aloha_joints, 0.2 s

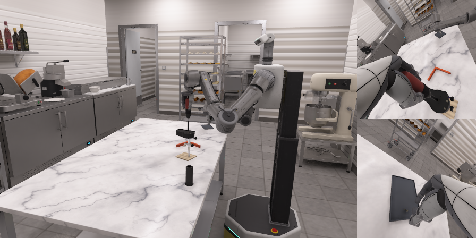R joints 10 12 -1 95 -27 -107 89, 503 -453 806, 0 -1 -100, -9 -100 1, 3, tips 17 37 122, 19 64 124, 6 47 80, -11 44 71. L joints 27 53 -1 131 84 -94 -4, 521 275 1105, 0 -1 -100, -50 86 -1, 28, tips 15 -29 134, 26 -73 135, 8 -75 135, -11 -68 131. Torso joints 794. Base. Camera 136 1793 1424, 28 -93 -24, -96 -29 0
[0.472, 0.923, -0.019, 2.283, 1.468, -1.634, -0.071, 0.27, 0.015, -0.029, 0.134, 0.026, -0.073, 0.135, 0.008, -0.075, 0.135, -0.011, -0.068, 0.131, 0.179, 0.201, -0.010, 1.659, -0.466, -1.873, 1.545, 0.03, 0.017, 0.037, 0.122, 0.019, 0.064, 0.124, 0.006, 0.047, 0.080, -0.011, 0.044, 0.071, 0.794, 0.000, 0.000, 0.000]

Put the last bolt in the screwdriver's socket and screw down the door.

[0.483, 0.928, -0.016, 2.284, 1.478, -1.639, -0.061, 0.13, 0.022, -0.072, 0.114, 0.022, -0.046, 0.124, 0.007, -0.059, 0.129, -0.011, -0.068, 0.131, 0.178, 0.201, -0.009, 1.659, -0.466, -1.872, 1.545, 0.03, 0.017, 0.037, 0.122, 0.018, 0.065, 0.123, 0.006, 0.047, 0.080, -0.011, 0.044, 0.071, 0.795, 0.000, 0.000, 0.000]
